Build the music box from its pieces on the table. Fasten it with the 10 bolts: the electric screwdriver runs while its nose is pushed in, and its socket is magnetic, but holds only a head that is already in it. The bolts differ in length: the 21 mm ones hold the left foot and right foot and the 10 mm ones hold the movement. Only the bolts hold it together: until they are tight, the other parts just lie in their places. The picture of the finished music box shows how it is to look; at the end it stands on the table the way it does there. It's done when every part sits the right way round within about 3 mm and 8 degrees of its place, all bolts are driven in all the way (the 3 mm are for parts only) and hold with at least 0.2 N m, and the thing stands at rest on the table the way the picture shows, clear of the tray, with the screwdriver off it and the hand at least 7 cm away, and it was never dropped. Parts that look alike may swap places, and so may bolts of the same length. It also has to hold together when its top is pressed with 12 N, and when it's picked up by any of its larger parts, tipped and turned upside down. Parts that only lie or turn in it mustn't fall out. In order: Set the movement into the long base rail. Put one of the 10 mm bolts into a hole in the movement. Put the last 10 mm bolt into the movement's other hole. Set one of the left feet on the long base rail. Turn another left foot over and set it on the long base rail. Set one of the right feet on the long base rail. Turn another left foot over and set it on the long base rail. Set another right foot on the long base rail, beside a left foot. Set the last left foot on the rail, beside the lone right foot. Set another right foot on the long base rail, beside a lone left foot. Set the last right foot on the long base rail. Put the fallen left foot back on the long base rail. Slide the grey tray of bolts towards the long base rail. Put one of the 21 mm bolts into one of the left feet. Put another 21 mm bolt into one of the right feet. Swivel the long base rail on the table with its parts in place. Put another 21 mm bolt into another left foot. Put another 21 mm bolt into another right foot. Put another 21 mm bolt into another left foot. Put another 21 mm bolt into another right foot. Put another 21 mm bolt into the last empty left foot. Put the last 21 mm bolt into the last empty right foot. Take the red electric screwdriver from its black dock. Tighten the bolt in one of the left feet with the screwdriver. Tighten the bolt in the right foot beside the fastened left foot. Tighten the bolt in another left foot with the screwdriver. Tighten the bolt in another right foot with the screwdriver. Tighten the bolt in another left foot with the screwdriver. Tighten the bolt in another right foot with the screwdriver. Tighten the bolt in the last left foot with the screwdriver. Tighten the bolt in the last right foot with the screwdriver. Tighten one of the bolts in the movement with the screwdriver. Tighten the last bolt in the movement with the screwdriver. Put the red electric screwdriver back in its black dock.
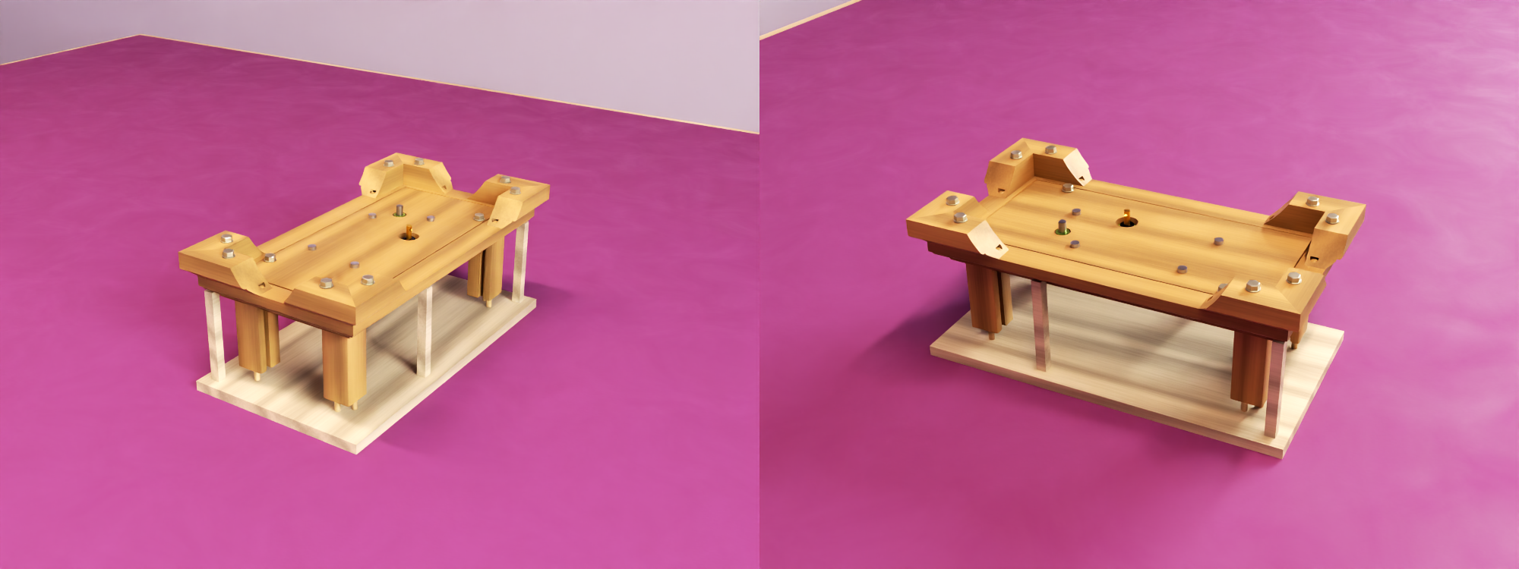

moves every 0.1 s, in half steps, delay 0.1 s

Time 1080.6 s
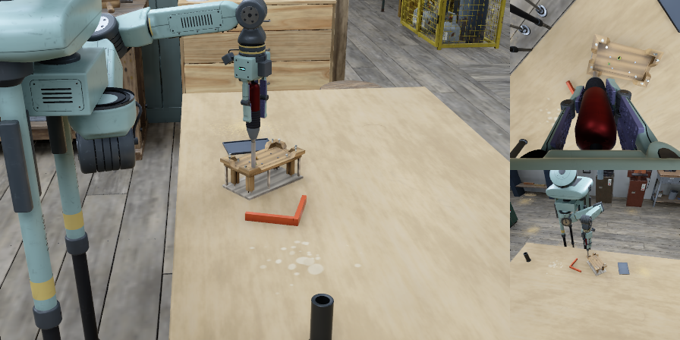C524 R497632627501600500558499582035e408587631

hold
hold
hold
hold
hold
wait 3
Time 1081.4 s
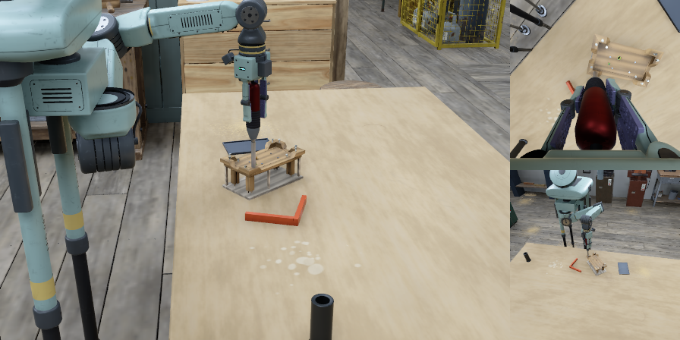C524 R497632627501600500558499582035e408587631

hold
hold
hold
hold
hold
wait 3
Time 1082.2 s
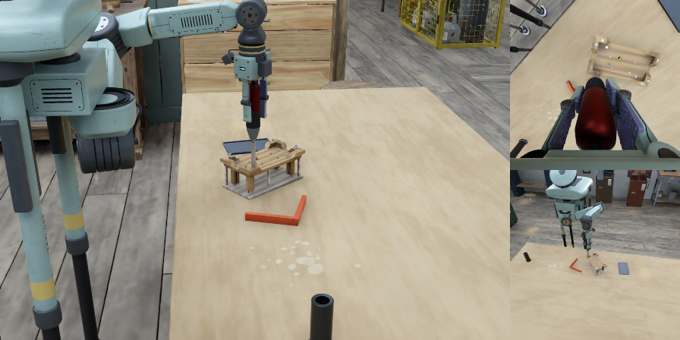C524 R497632627501600500558499582035e408587631

hold
hold
hold
hold
hold
hold
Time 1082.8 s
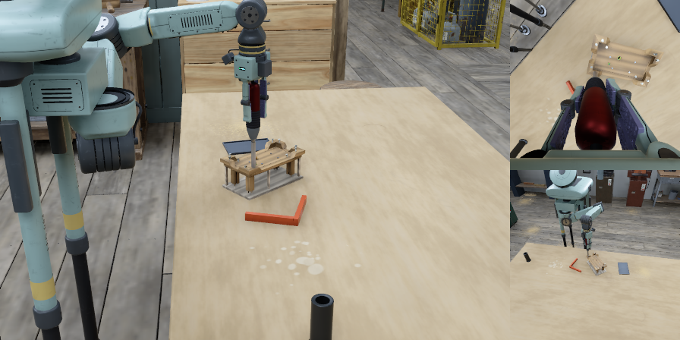C524 R497632627501600500558499582035e408587631

hold
hold
hold
hold
hold
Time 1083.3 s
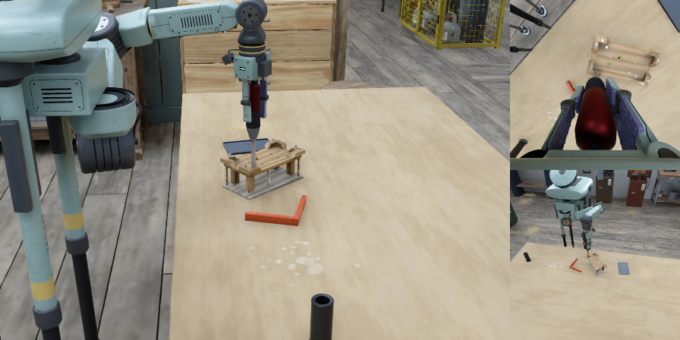C524 R497632627501600500558499582035e408587631

hold
hold
hold
hold
hold
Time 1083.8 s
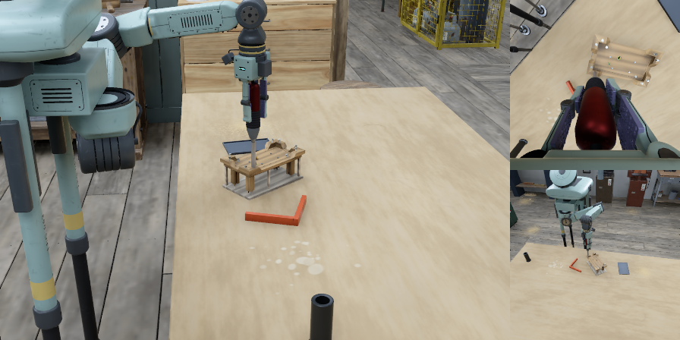C524 R497632627501600500558499582035e408587631

hold
hold
hold
hold
hold
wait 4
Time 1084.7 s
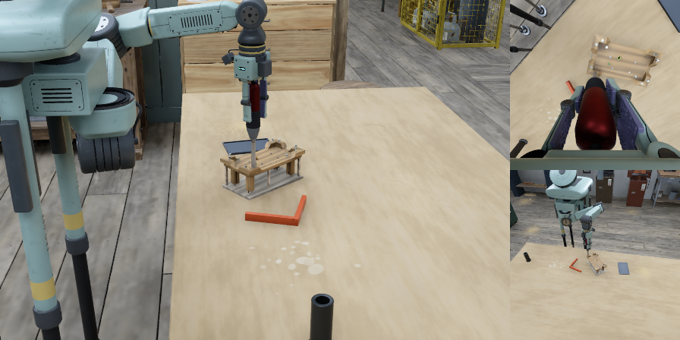C524 R497632627501600500558499582035e408587631

hold
hold
hold
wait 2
Re502540515
Re510568527
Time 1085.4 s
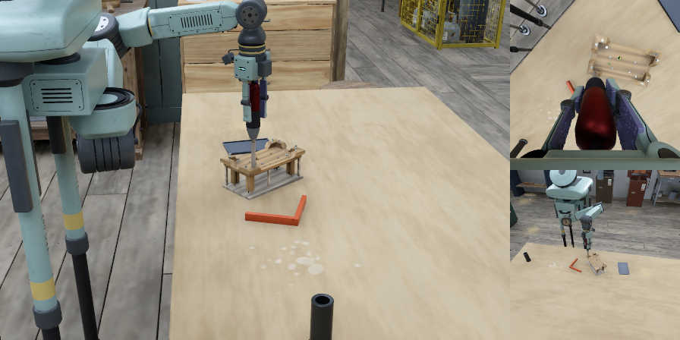C524 R497632627501600500558499582035e408589632

Re515580529
Re518582525
Re521584522
Re524582518
R500518500e521568514
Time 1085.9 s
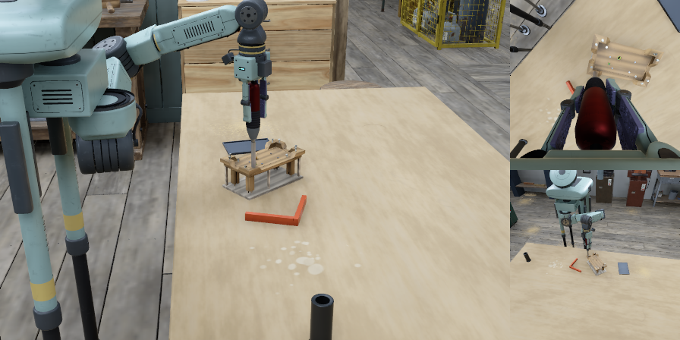C524 R497632627501600500558499582035e414607638

R500512500e507530506
R501506502497500503500e500496500
R509500506492500506500e507478498
R514498512489500512500e519470497
R521502516486502515500e528462495
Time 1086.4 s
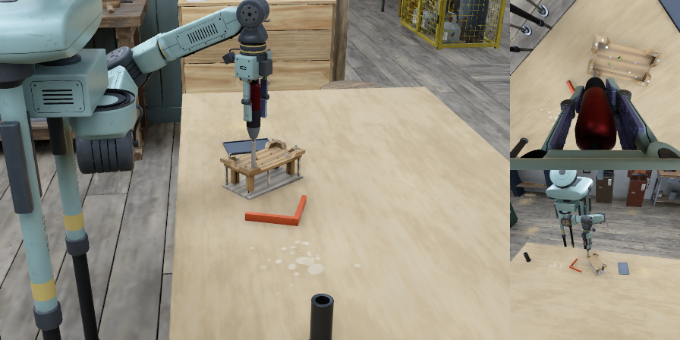C524 R498632628498600498557503582035e418606638

R520504518486502515500e533458494
R520504518485500517500e535460490
R520506518483500516500e540462489
R522508520483500516500e544468488
R522508520483500516500e550474490
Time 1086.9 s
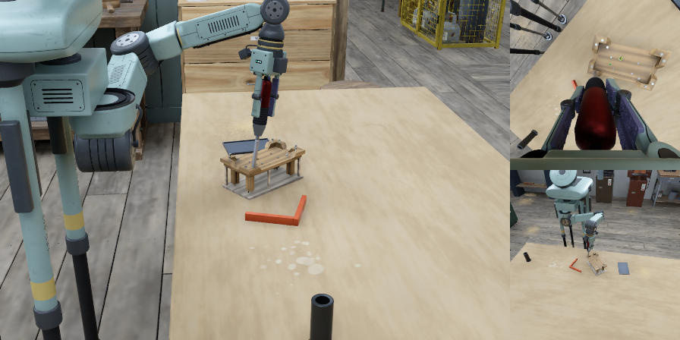C524 R503632633483597484556522580035e428596635

R522512518485500517500e554482489
R521512516486500515500e551478484
R515510512489500512500e541476484
R510504509494500507500e524478487
hold
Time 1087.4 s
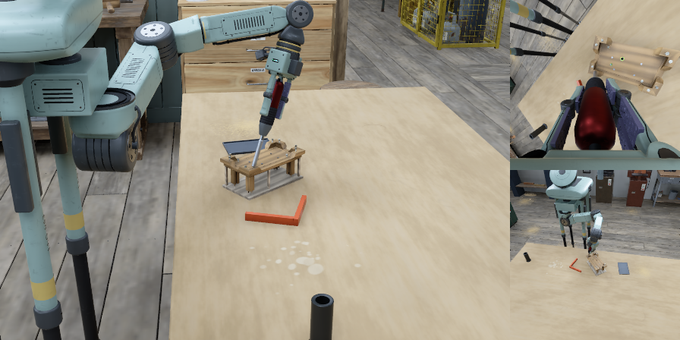C524 R508634637470591473552540576035e440590632

R501498502
R501496502
R503490503500500498500e500490494
R505480503503500495500
R508470508509500490500
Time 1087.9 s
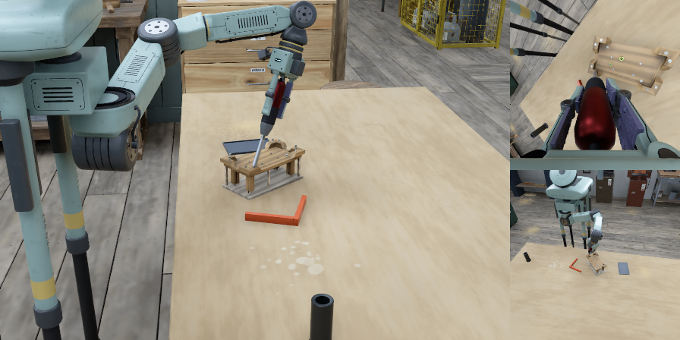C524 R509633638471592473552539576035e440588631

R513462514517500484500e482488499
R523462522522500477500
R544474540523500473500
R558486556523500475500e513500497
R561492559520500476500
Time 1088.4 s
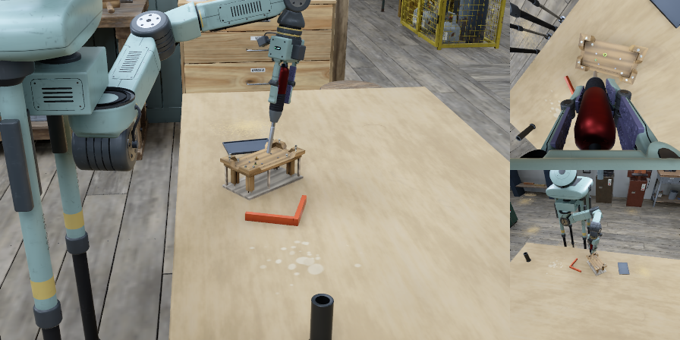C524 R516626645488599489557516581035e439586630

R551496550518500480500e516516502
R530506530512500486500
R514514512
R503512503502500499500
R500502500
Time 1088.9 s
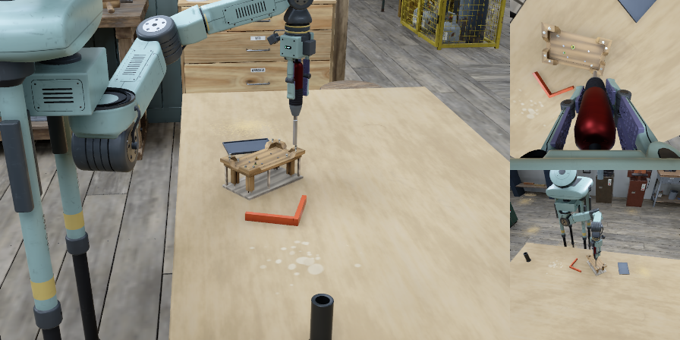C524 R525627653500600499558501581035e441589631

hold
hold
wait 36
R500498500
R500500500
R502504500
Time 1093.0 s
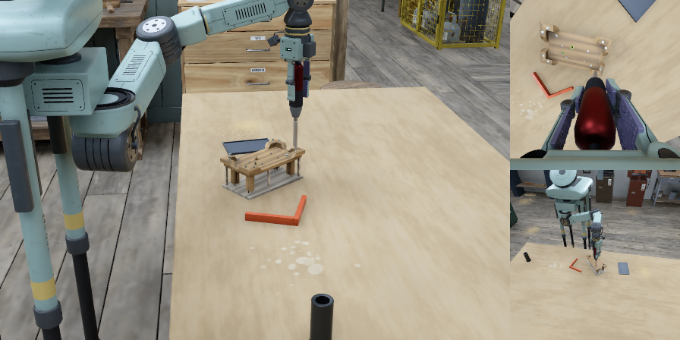C524 R525628653500600500558500581035e441589631

R502504500
R502504500
R500502500
R498502500
R498500500
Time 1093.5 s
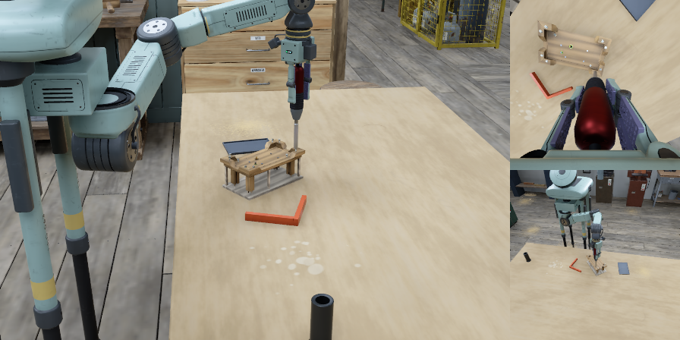C524 R526629653500600500558500581035e441589631

hold
hold
hold
hold
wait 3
R500500500
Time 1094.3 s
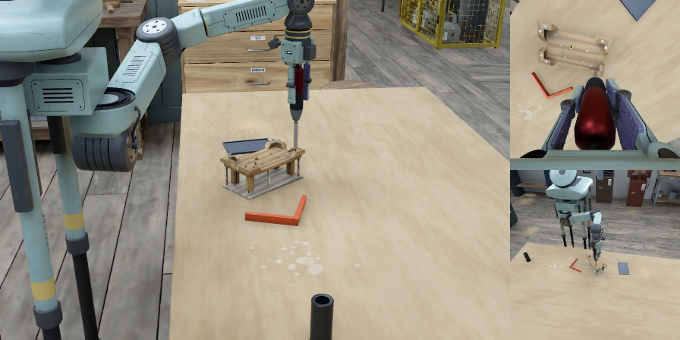C524 R526629653500600500558500581035e441589631

R500504498
R500510498
hold
R500508500
hold
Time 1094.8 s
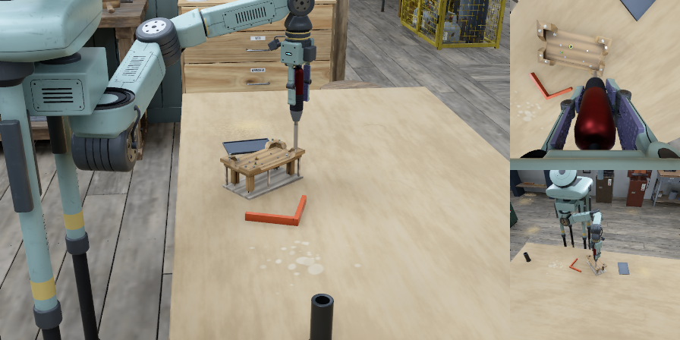C524 R526630653500600500558500581035e440590631

hold
hold
R498506501
R498508500
hold
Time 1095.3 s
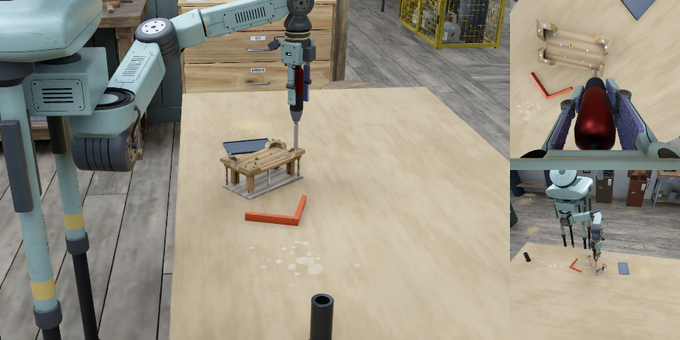C524 R525630653501600500558500581035e440590631

R500506500
hold
R500508500
R500508500
hold
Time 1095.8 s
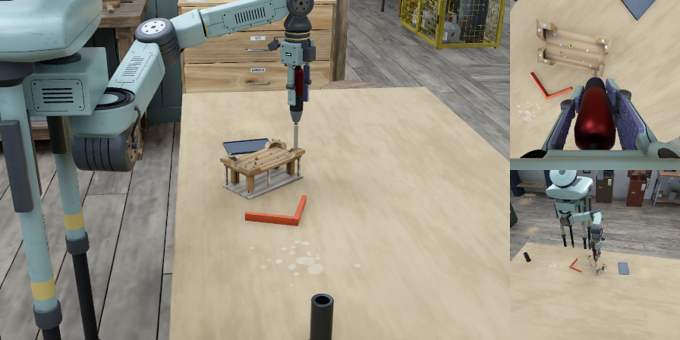C524 R525630653501600500558500581035e440590631

hold
hold
hold
hold
hold
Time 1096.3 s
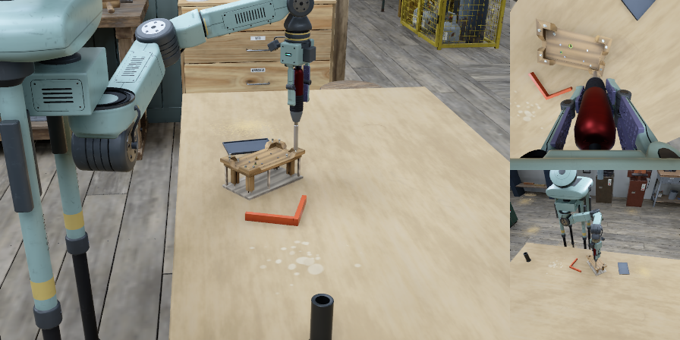C524 R525631653501600500558500581035e440590631

Re500480492
hold
R500504500
hold
R500506500
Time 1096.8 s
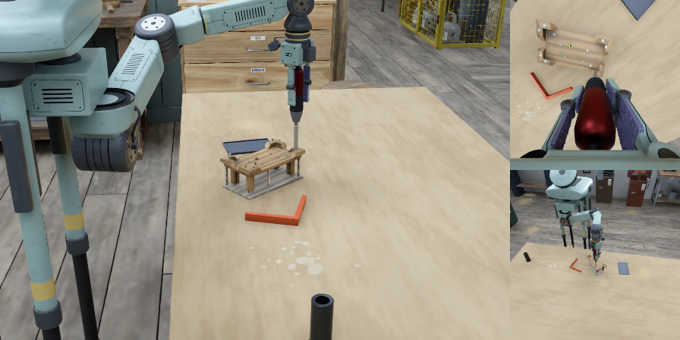C524 R526631653501600500558500581035e440587630

hold
R500508500
hold
hold
R498506501
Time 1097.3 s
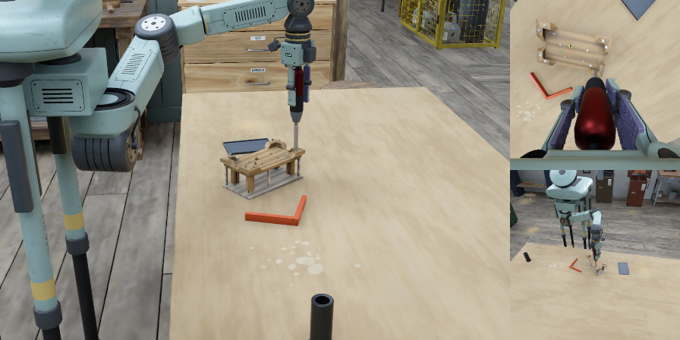C524 R526631653500600500558500581035e440587630

R498506500
hold
R499508498
hold
R498506500
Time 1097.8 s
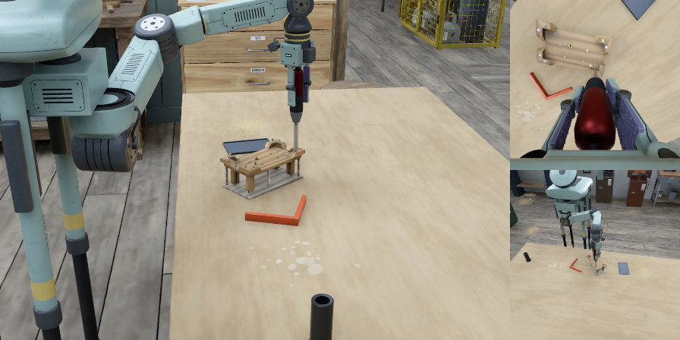C524 R525631653501600500558499581035e439587630

hold
Re501492496
hold
hold
hold
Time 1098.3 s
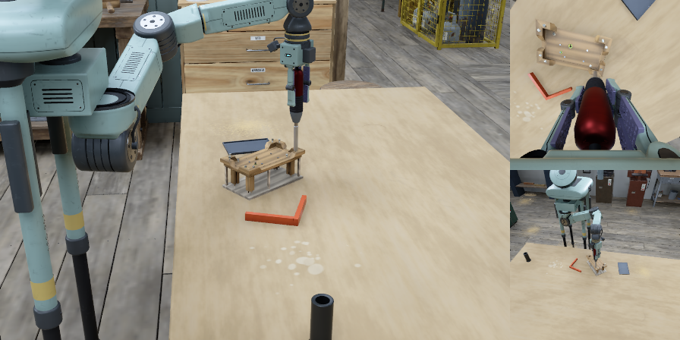C524 R525631653501600500558499581035e439586630

hold
hold
hold
hold
hold
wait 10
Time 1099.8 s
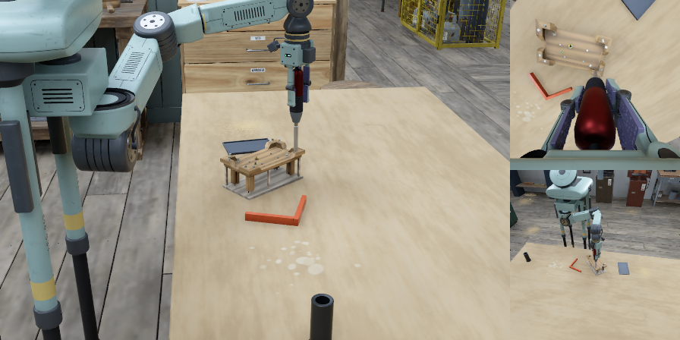C524 R525631653501600500558499581035e439586630

hold
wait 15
R500508500
R500514500
R500518500
R501522502
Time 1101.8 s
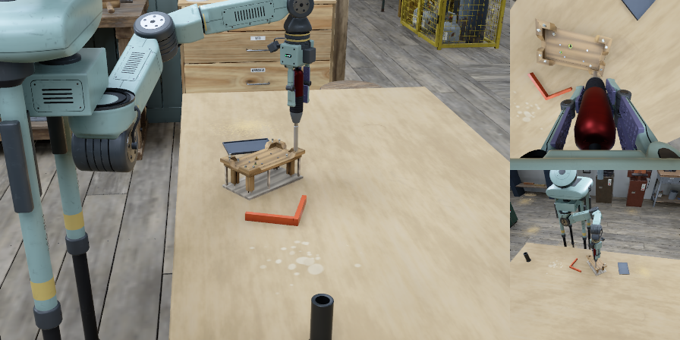C524 R525632653501600500558499581035e439586630

R501524502
hold
hold
hold
hold
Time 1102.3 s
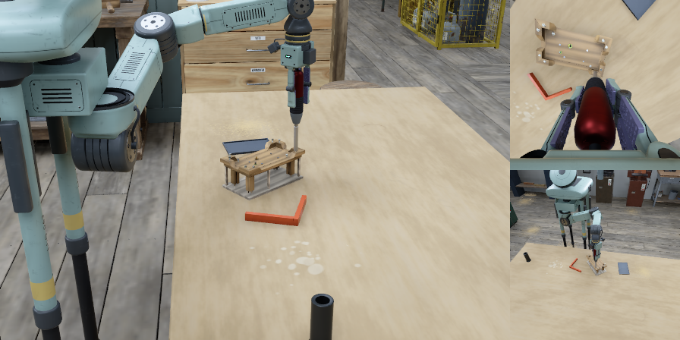C524 R526632653501600500558500581035e440586630

R500524500
hold
R500524502
hold
hold
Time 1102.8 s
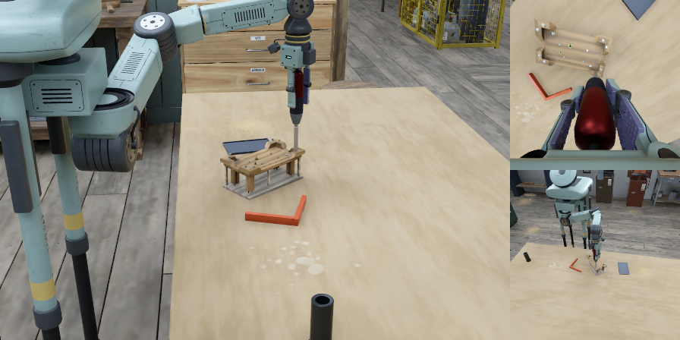C524 R525632653501600500558499581035e439586630

hold
hold
hold
R500524502
hold
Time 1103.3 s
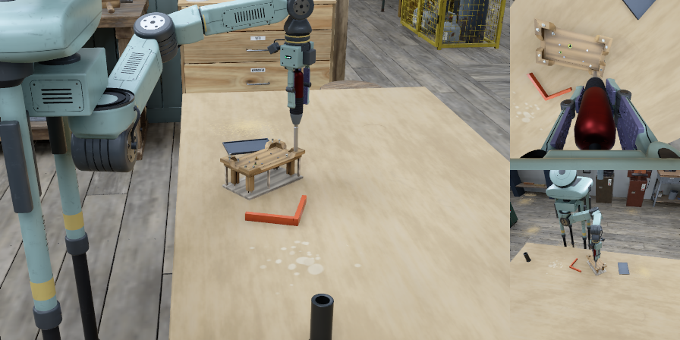C524 R525632653501600500558499581035e439587630

hold
hold
R500522500
hold
R500522500
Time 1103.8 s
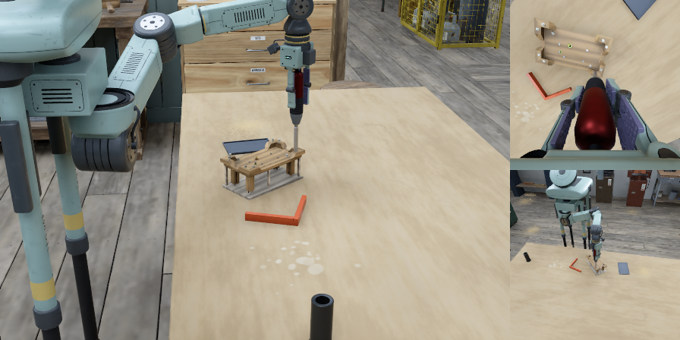C524 R525632653501600500557499582035e439586630

hold
R500524502
hold
hold
hold
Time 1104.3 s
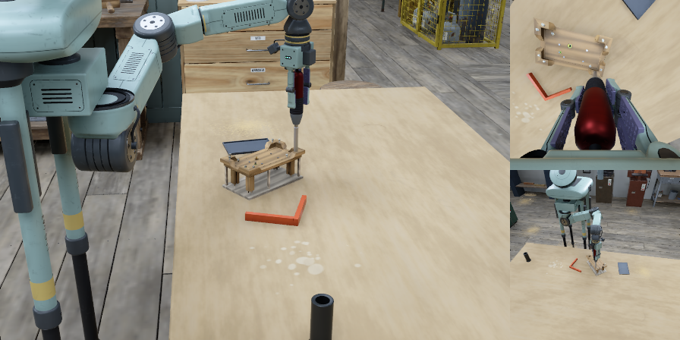C524 R525632653501600500558499581035e439587630

hold
hold
hold
hold
hold
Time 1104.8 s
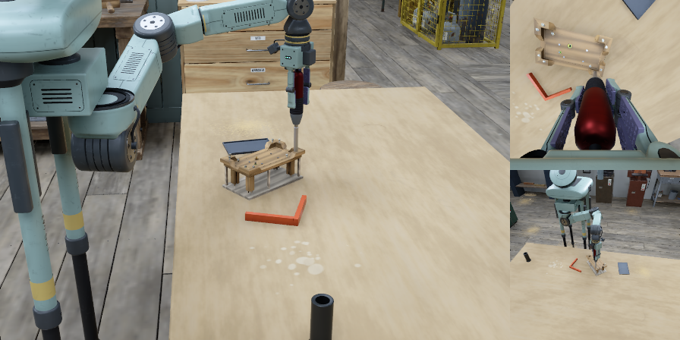C524 R525632653501600500558499581035e439587630

hold
hold
hold
hold
hold
